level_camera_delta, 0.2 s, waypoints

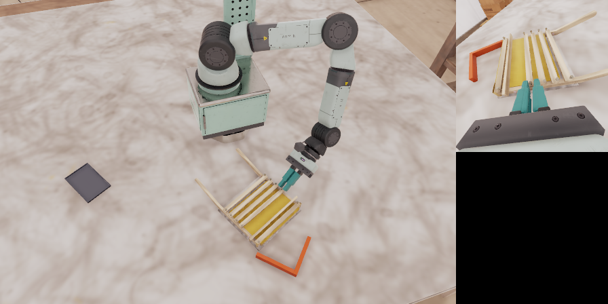R 193 966 622, -61 56 -57, -68 0 73, 10. Camera 1010, 0 78 62, 100 0 0

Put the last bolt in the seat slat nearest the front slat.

R500500500
